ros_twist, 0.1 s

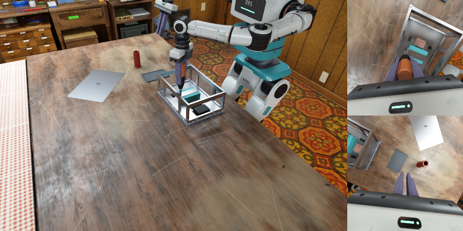R 496 -300 998, 31 1 -95, 33 -94 10, 10. L 564 84 915, 1 1 -100, -85 -53 -1, 34. Base. Camera 1041 937 1522, -35 -68 -65, -89 46 0

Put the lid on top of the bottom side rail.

right_twist: {linear: {x: 0.000, y: 0.000, z: 0.000}, angular: {x: 0.00, y: 0.00, z: 0.00}}
right_gripper: {position: 0.010}
left_twist: {linear: {x: 0.000, y: 0.000, z: 0.061}, angular: {x: 0.00, y: 0.00, z: 0.00}}
left_gripper: {position: 0.024}
cmd_vel: {linear: {x: 0.000, y: 0.000}, angular: {z: 0.00}}
